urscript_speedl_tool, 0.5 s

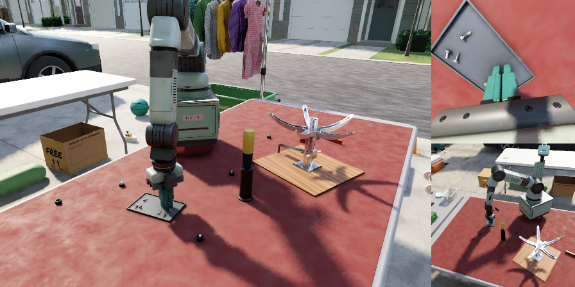R -140 533 776, 0 100 0, 82 0 57, 6. Camera 548, 0 40 92, 100 -1 0

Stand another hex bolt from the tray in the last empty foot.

speedl(in_tool([0.008, -0.020, -0.043, 0.03, 0.09, -0.03]), a=5)
rq_move(255)
